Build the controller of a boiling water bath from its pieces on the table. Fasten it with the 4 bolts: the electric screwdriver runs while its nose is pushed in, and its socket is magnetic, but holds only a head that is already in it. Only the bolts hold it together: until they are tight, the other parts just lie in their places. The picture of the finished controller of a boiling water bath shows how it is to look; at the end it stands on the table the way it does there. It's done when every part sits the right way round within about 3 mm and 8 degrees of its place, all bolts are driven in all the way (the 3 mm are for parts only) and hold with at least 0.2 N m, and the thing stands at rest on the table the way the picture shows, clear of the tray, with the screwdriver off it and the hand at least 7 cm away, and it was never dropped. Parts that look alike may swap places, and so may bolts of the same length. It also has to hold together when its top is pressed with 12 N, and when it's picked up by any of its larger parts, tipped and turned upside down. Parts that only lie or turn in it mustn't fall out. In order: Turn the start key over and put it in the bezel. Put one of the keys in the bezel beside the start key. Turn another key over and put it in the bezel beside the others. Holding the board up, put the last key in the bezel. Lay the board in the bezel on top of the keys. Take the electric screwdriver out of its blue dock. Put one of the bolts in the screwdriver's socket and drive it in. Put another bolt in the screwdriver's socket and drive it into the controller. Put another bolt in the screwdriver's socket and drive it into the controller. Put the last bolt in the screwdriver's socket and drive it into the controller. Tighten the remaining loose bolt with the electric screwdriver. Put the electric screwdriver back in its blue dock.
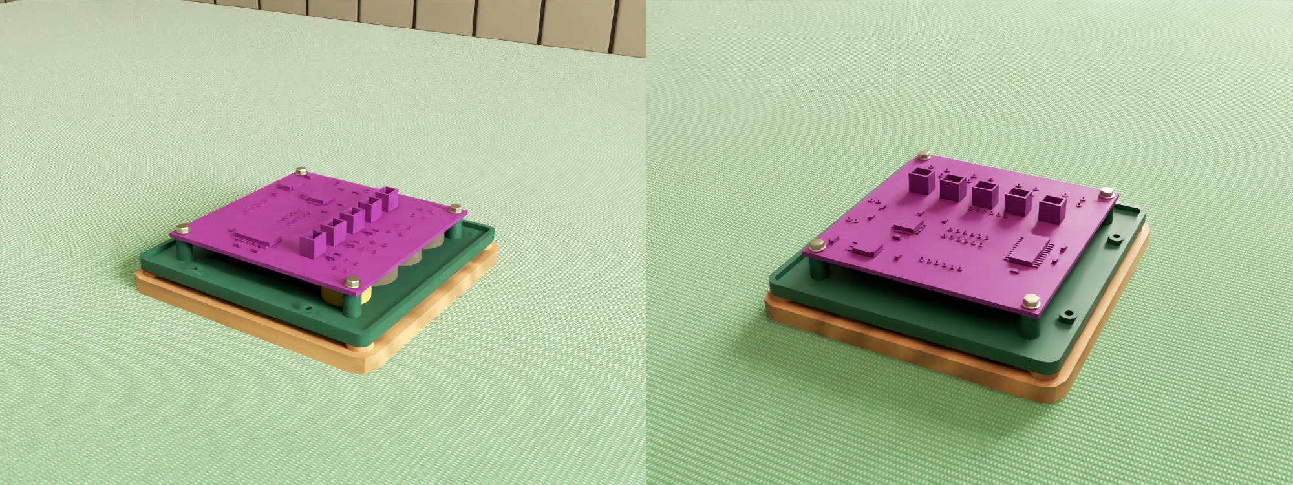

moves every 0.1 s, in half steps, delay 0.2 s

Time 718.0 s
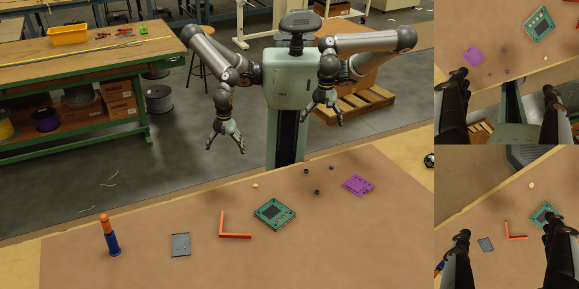C537 R495728551500600501599500489126t500425645i523574647m500574647r477574647e466632617 L593704559500600500401500510126t500576645i523426647m500426647r477426647e664631580

R502498502 L502498502
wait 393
R500492502 L500492504
R500480502e502484496 L500482504e498484498
R502470504e501470494 L502472502e500470496
R502462502e501460494 L502462502e500462496
R502454502e501454494 L502454502e500456496
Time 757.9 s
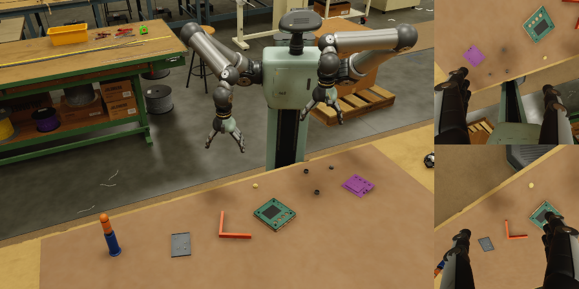C537 R495725551500600501599500489126t500425645i523574647m500574647r477574647e466631618 L592701559500600500401500510126t500576645i523426647m500426647r477426647e664630580

R502444502e502446496 L502446502e500446498
R502438502e501438494 L502438504e500438496
R500434504e499430492 L502434504e499432494
R500430504e495424490 L500430502e501424490
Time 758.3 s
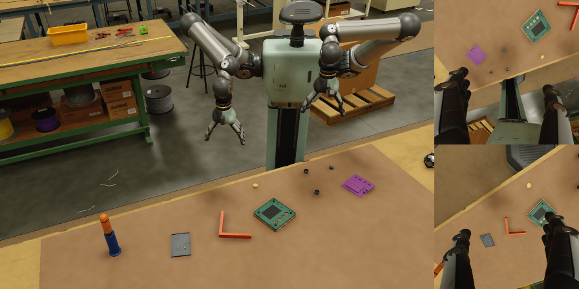C537 R495715551500600501599500489126t500425645i523574647m500574647r477574647e466621618 L593690559500600500401500510126t500576645i523426647m500426647r477426647e664620580

R502426502e493416487 L500428502e502416486
R502424502e488410481 L502426502e504410479
R502428504e484406478 L502428504e507408471
R502430502e479400474 L502430504e508406463
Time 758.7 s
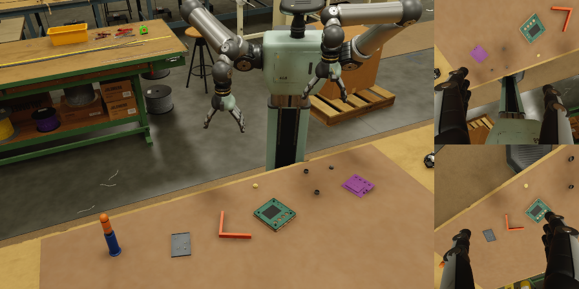C537 R495699551500600501599500489126t500425645i523574647m500574647r477574647e468608620 L592675559500600500401500510126t500576645i523426647m500426647r477426647e663607583

R500434502e475398471 L502434502e509406453
R500440502e471400469 L502438502e510408447
R502446504e468400467 L502444502e512412442
R502456504e466406465 L502454504e513420438
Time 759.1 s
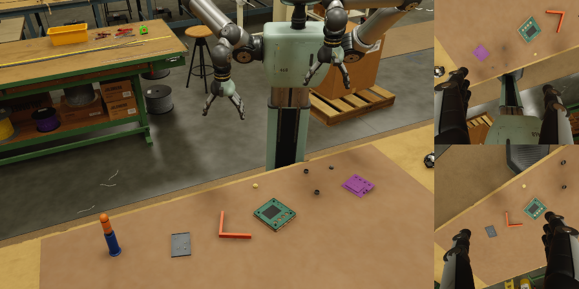C537 R495685551500600501599500489126t500425645i523574647m500574647r477574647e470596621 L592660559499600500401499510126t500576645i523426647m500426647r477426647e662594587

R502464504e466414463 L502464504e513428436
R500476504e466428465 L504474502e513440438
R500484502e468440467 L504484502e512452442
Re473456471 Le511466451
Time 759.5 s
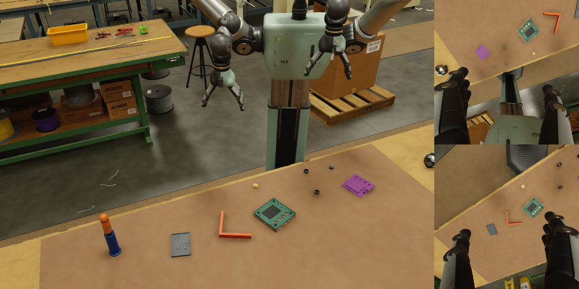C537 R495676551500600501599500489126t500425645i523574647m500574647r477574647e470586621 L592652559499600500401499510126t500576645i523426647m500426647r477426647e662584587

Re479470474 Le508476461
Re486480481 Le505482475
hold
R502498504
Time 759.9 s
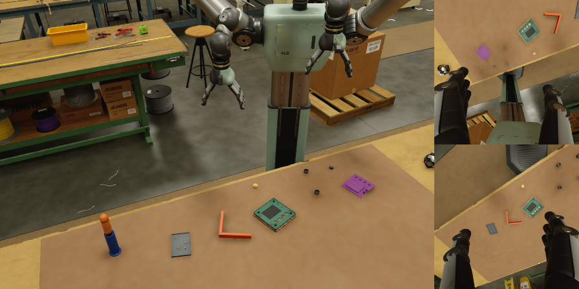C537 R495675551500600501599500489126t500425645i523574647m500574647r477574647e467580618 L593650559500600500401500510126t500576645i523426647m500426647r477426647e664579581

hold
B500498500
B502490499
B504478498
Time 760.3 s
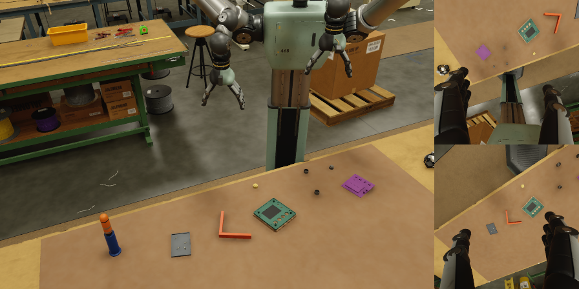C537 R495675551500600500599500489126t500425645i523574647m500574647r477574647e466579618 L593651559500600500401500510126t500576645i523426647m500426647r477426647e664578580

B506466496
B508456495
B510448494
B511444494
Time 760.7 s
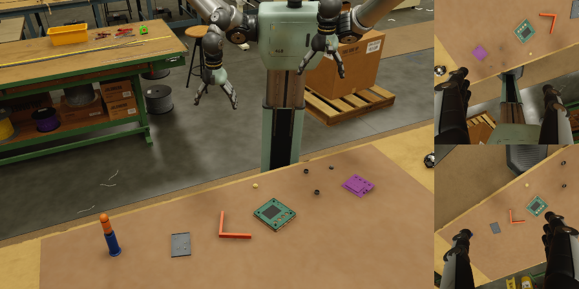C537 R485674551499600501599501489126t500425645i523574647m500574647r477574647e457579618 L583651558499600500401499511126t500576645i523426647m500426647r477426647e655578579

B510444494
B509447494
B509452494
B508460495
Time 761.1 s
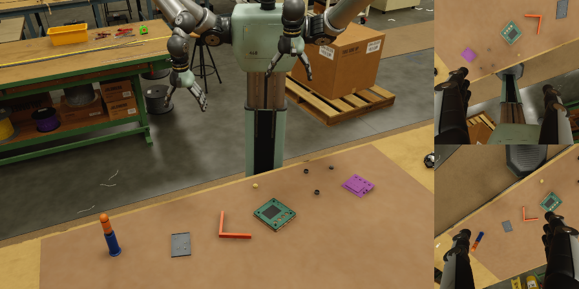C537 R458675550501600501599500487126t500425645i523574647m500574647r477574647e432579618 L556651556500600500401500513126t500576645i523426647m500426647r477426647e630578575

B505470497
B503482498
L508498503
hold
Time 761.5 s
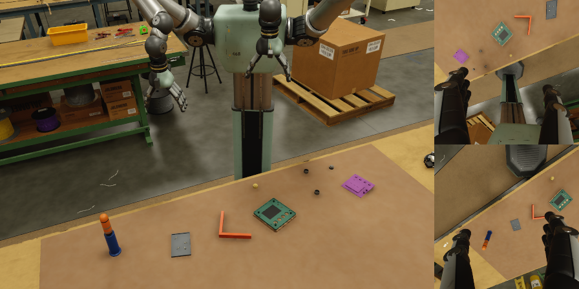C537 R439675551501600500599500485126t500425645i523574647m500574647r477574647e414579619 L537650555500600500401500514126t500576645i523426647m500426647r477426647e611578574

hold
hold
hold
hold
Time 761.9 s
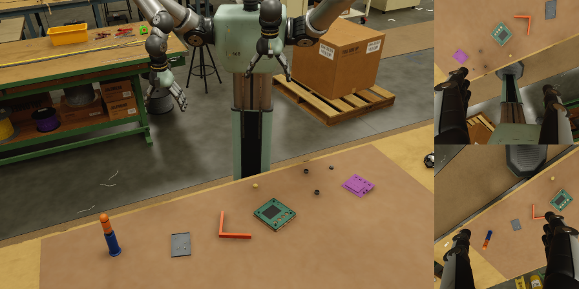C537 R439675551500600501599500485126t500425645i523574647m500574647r477574647e412579619 L537650555500600500401500514126t500576645i523426647m500426647r477426647e609578573

hold
hold
hold
hold
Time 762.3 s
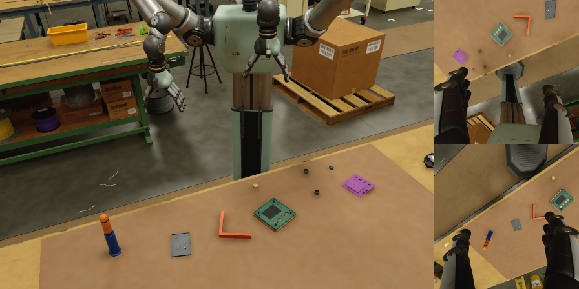C537 R438675551500600501599500485126t500425645i523574647m500574647r477574647e412579619 L535650555500600500401500514126t500576645i523426647m500426647r477426647e608578573

hold
hold
hold
hold
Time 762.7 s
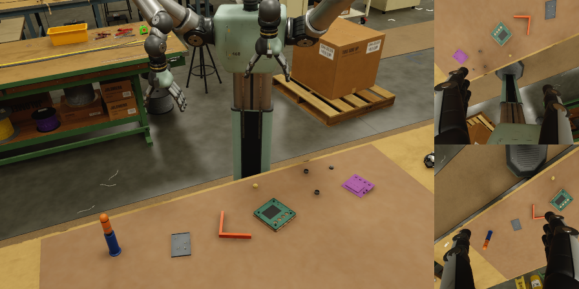C537 R439675551500600500599500485126t500425645i523574647m500574647r477574647e412579619 L536650555500600500401500514126t500576645i523426647m500426647r477426647e609578573

hold
hold
hold
hold
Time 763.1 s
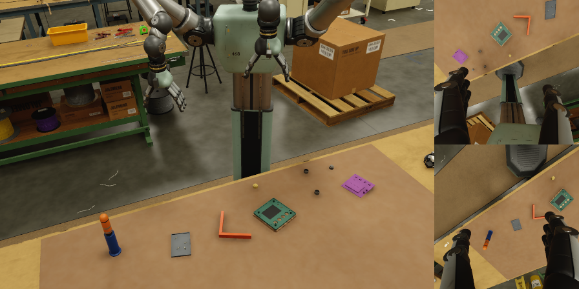C537 R438675551500600501599500485126t500425645i523574647m500574647r477574647e412579619 L536650555500600500401500514126t500576645i523426647m500426647r477426647e608578573

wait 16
Ri500502499r500502499
Ri500509496r500509496
Ri500514493r500514493
Ri500519489r500519489
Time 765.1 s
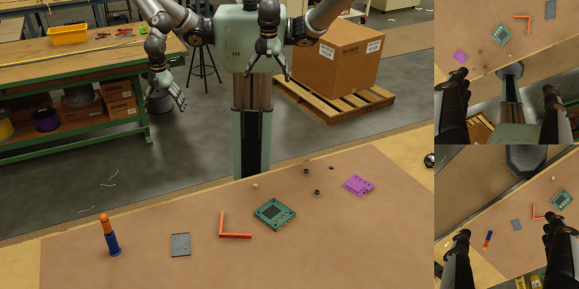C537 R438675551500600501599500485126t500425645i523575646m500574647r477575646e412579619 L536650555500600500401500514126t500576645i523426647m500426647r477426647e608578573

Ri500515491r500515491
Ri500513491r500513491
Ri500509493r500509493
Ri500507495r500507495
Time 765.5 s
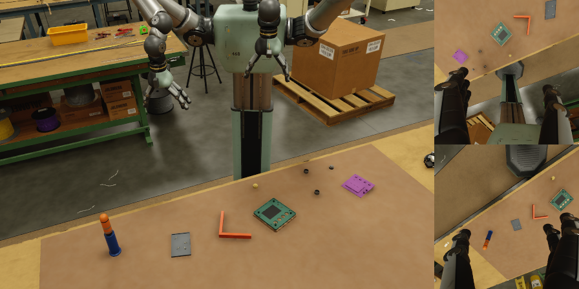C537 R438675551500600501599500485126t500424645i523594636m500574647r477594636e412579619 L536650555500600500401500514126t500576645i523426647m500426647r477426647e608578573

hold
hold
hold
Ri500501499r500501499
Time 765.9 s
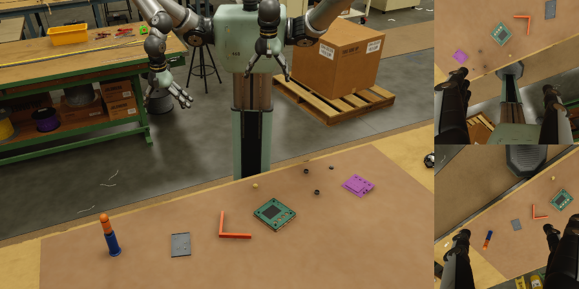C537 R438675551500600500599500485126t500424645i523602630m500574647r477602630e412579619 L536650555500600500401500514126t500576645i523426647m500426647r477426647e608578573

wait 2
Ri500502498r500502498
hold
R500498502
R496498504498502500500
R488498505498504500500
R483496508498506498500
R475496509496508498500
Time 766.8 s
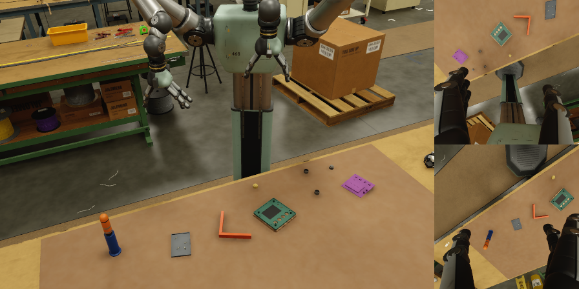C537 R437675551500600500599500484126t500424645i523601631m500574647r477601631e411579620 L536650555500600500401500514126t500576645i523426647m500426647r477426647e608578573

R469496511494510499500
R465498514494512497500
R462500516494514497500
R458504519493514495500
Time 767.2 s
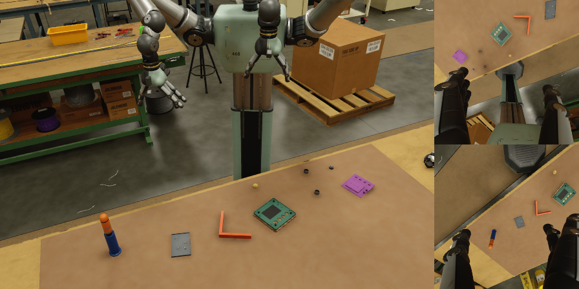C537 R432674553501600497598498479126t500424645i523601631m500574647r477601631e407581624 L536650555500600500401500514126t500576645i523426647m500426647r477426647e609578573

R456506521493516495500e472522539
R456510523493518493500
R458514525493518493500
R463522528493516491500
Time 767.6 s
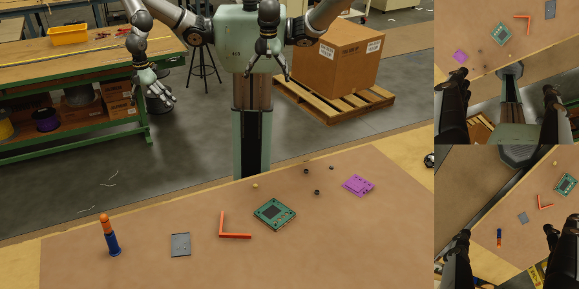C537 R422676556505599491594492467126t500424645i523601631m500574647r477601631e400586633 L536650555500600500401500514126t500576645i523426647m500426647r477426647e609578573

R469528529495516488500
R475534529495516488500e466554542
R483540526495516487500
R494548523494516485500
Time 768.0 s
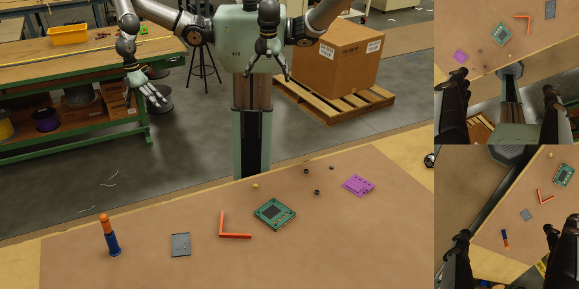C537 R414682562512598485588482456126t500424645i523601631m500574647r477601631e392596644 L536650555500600500401500514126t500576645i523426647m500426647r477426647e609578573

R504556520496514482500e473580531
R516560514496514480500
R529566507498514478500
R542570500499512474500e484596502
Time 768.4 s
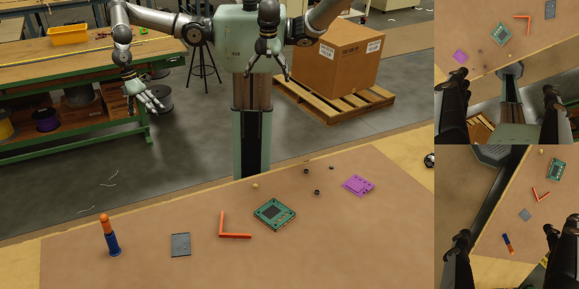C537 R413693566523595480579469447126t500424645i523601631m500574647r477601631e385613653 L536650555500600500401500514126t500576645i523426647m500426647r477426647e609578573

R558576494501510472500e489606491
R573576488501506474500e496610480
R591578484505504473500e503616468
R604570477505502473500e511608455
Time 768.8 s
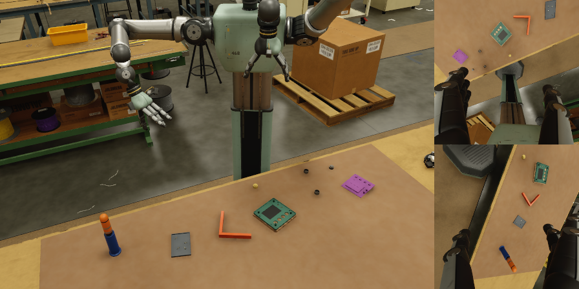C537 R423709565540589477567455441126t500424645i523601631m500574647r477601631e381634654 L536650555500600500401500514126t500576645i523426647m500426647r477426647e609578573

R620564473505498475500e520602442
R634558476508494477500e527592431
R647550478508490479500e534586420
R651538482506484483500e541572413
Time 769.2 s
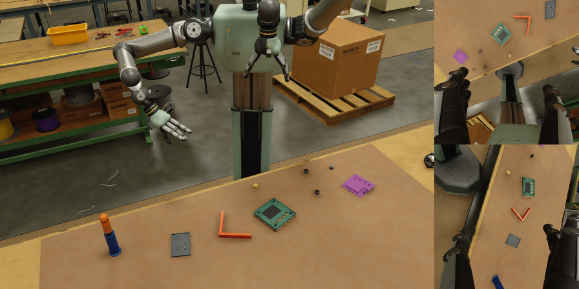C537 R443723560555581480558446439126t500424645i523601631m500574647r477601631e383657645 L536650555500600500401500514126t500576645i523426647m500426647r477426647e609578573

R656532489507480487500e548562404
R652526496505478491500e554548402
R651522504504476496500e559536397
R642516513502476502500e564520399
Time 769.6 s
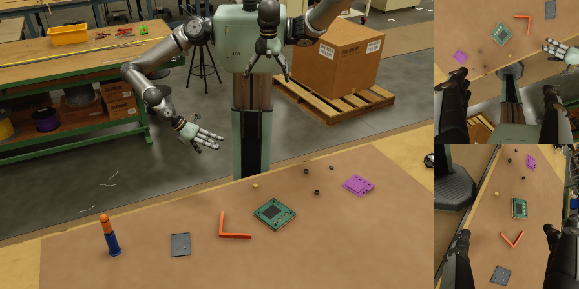C537 R481733556567574494558442443126t500424645i523601630m500574647r477601630e392674626 L536650555500600500401500514126t500576645i523426647m500426647r477426647e609578573

R633514522501474506500e568510400
R619514525499472508500e572498404
R608516531497472512500e575488408
R592518532494472515500e575478413
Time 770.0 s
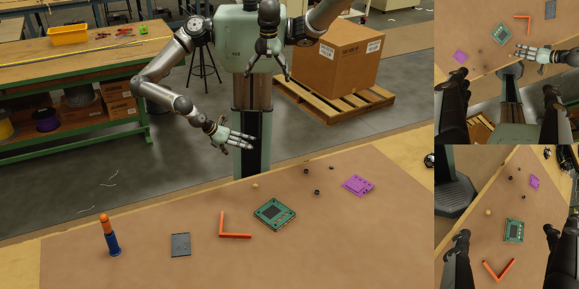C537 R511738559566575509569444455126t500424645i523601630m500574647r477601630e406679604 L536650555500600500401500514126t500576645i523426647m500426647r477426647e608578573

R576522534492472517500e576472419
R562524534492474519500e574466426
R545524529490476521500e574462436
R533524523488478523500e572458444
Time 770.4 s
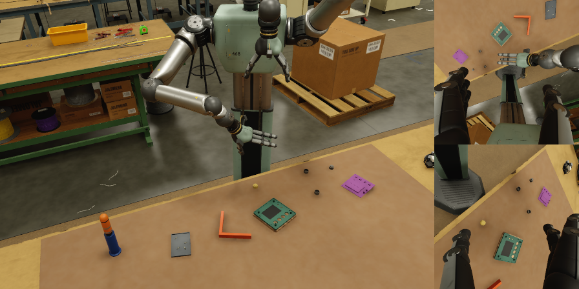C537 R528742565556581518582450471126t500424645i523601630m500574647r477601630e422675585 L536650555500600500401500514126t500576645i523426647m500426647r477426647e608578573

R520526518486480522500e569456452
R509526513486480522500e564456459
R503524506484482522500e563458465
R496522500484484520500e557460472
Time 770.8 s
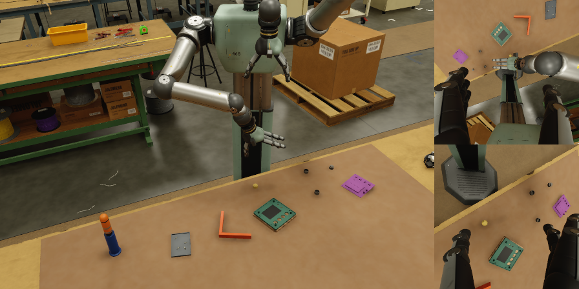C537 R535749570536592518593465492126t500424645i523601630m500574647r477601630e438666572 L536650555500600500401500514126t500576645i523426647m500426647r477426647e608578573

R490518497486486520500e552462476
R487516495488488517500e548464483
R487514491488490515500
R485512490487490513500e537472490
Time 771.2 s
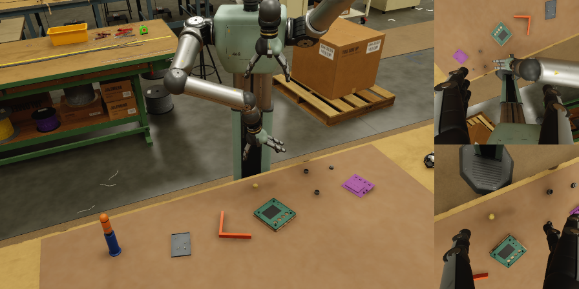C537 R534754569519597511598480506126t500424645i523601630m500574647r477601630e451657566 L537650555500600500401500514126t500576645i523426647m500426647r477426647e608578573

R485510492489492513500
R489504493491494511500e525480493
R491502495493496507500
R494502497496498504500
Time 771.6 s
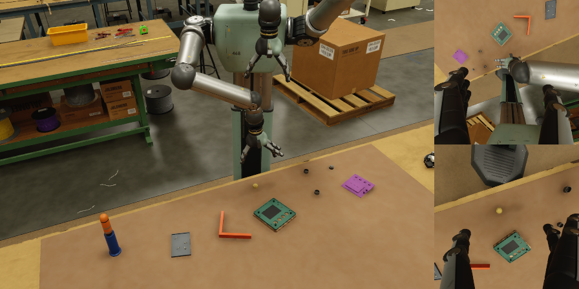C537 R531757567509600504599491514126t500424645i523601630m500574647r477601630e459652563 L537650555500600500401500514126t500576645i523426647m500426647r477426647e609578573

R494500499498498502500e508492497
hold
hold
hold
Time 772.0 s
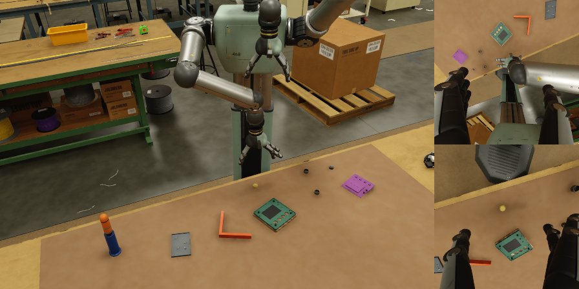C537 R530758565506600501598494516126t500424645i523601630m500574647r477601630e462649563 L537651555500600500401500514126t500576645i523426647m500426647r477426647e608578573

hold
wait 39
R500504502t500502500i500501499m500498500r500501499
R500520502t500506500m500494500
R498538502t500509500m500491500
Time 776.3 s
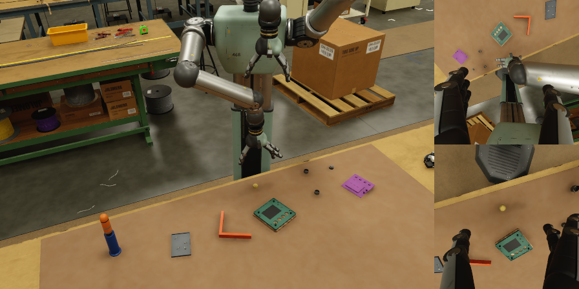C537 R530757566506600501598494516126t500425645i523601630m500574647r477601630e462649563 L537650555500600500401500514126t500576645i523426647m500426647r477426647e608578574

R498560502t500510500m500490500
R498576502t500510500m500490500
R498588504t500508500m500490500e518554514
R498590502t500507499m500490499
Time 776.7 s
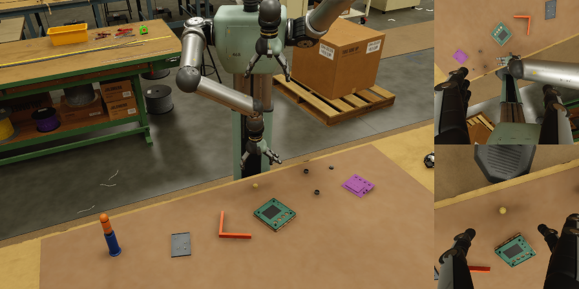C537 R530768566506600502598494516110t500435645i523601631m500562647r477601631e463655563 L537650555500600500401500514126t500576645i523426647m500426647r477426647e608578574

R498582502t500506499m500489499
R498566504t500506499m500489499
R498542502t500507500m500489495
R498524502t500508500m500489491
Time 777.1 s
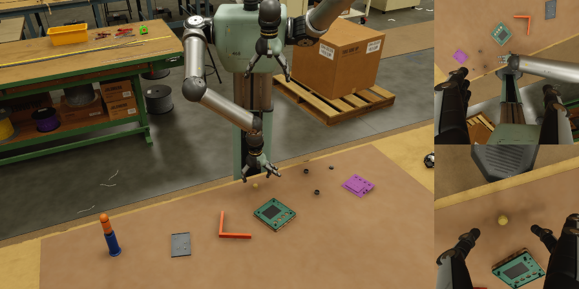C537 R530787566506600502598494516088t500443645i523601631m500549646r477601631e467667567 L537650555500600500401500514126t500576645i523426647m500426647r477426647e609578573

R498510502t500509500m500489488
Rt500509496m500490489
Rt500509493m500490493
Rt500509491m500497497
